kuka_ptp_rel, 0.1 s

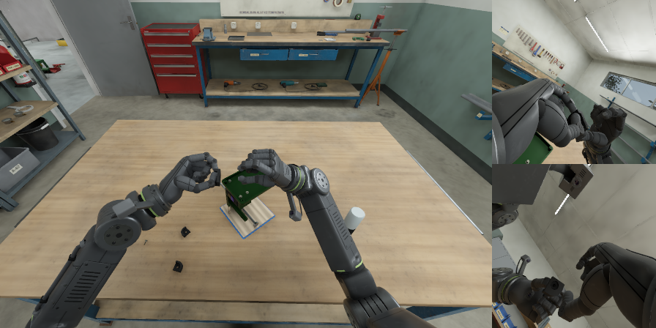R joints 20 11 -19 107 136 -65 -93, 398 19 392, 0 100 1, -34 0 94, 25, tips 13 13 91, 13 66 91, 5 37 62, -9 33 56, -18 33 50. L joints 2 35 -12 140 68 -28 54, 403 55 390, 3 -100 -3, -95 -2 -32, 0, tips 15 -33 90, 16 -47 91, 6 -38 53, -8 -36 47, -18 -35 43. Torso joints 756. Base. Camera 135 1 670, 72 0 -69, 0 -100 0

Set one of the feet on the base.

R: GRIP(25.7)
L: PTP_REL {A1 0.06, A2 -0.19, A3 -0.11, A4 -0.02, A5 -0.17, A6 0.00, A7 0.07}
